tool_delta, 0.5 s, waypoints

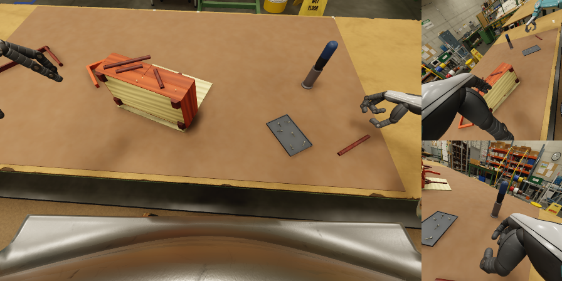R 498 491 338, -42 90 -9, -21 -1 98, 13, tips 17 27 106, 17 67 108, 6 44 74. L -354 272 244, 11 99 -9, -60 0 -80, 96, tips 15 12 123, 21 -106 124, 4 -106 125. Base. Camera 1340, 0 89 46, 100 0 0

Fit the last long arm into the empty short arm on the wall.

R491492540514498471501t500500500i501499500m500500500 L500500500500500500500 B500500500
